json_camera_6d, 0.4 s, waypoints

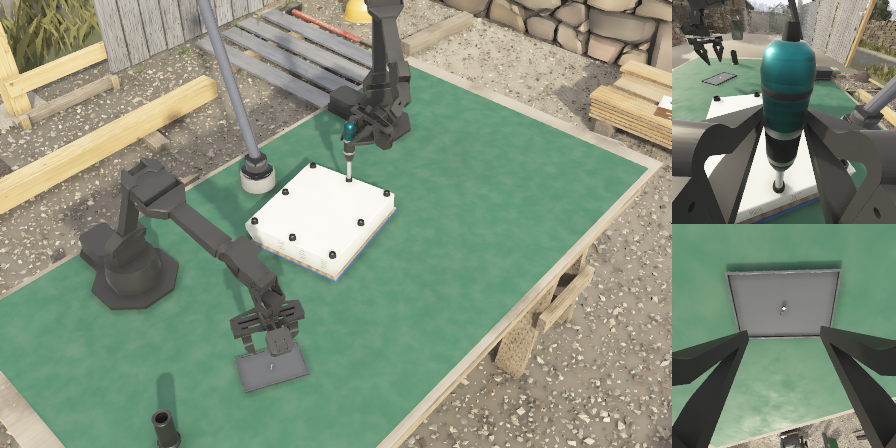R -141 262 1468, 0 74 68, 93 -25 27, 66. L 32 -223 1834, -75 59 -31, -64 -51 57, 31. Camera 1271, -1 -74 -67
{"right": {"position": [-0.141, 0.262, 1.468], "rotation": [-0.365, -0.629, 0.687, 0.931, -0.250, 0.266], "gripper": 0.066}, "left": {"position": [0.032, -0.223, 1.834], "rotation": [-0.173, -0.626, -0.760, -0.641, -0.515, 0.570], "gripper": 0.031}}

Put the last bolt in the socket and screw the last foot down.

{"right": {"position": [-0.142, 0.263, 1.468], "rotation": [-0.399, -0.621, 0.675, 0.917, -0.272, 0.291], "gripper": 0.066}, "left": {"position": [0.032, -0.223, 1.833], "rotation": [-0.173, -0.625, -0.761, -0.641, -0.515, 0.569], "gripper": 0.027}}
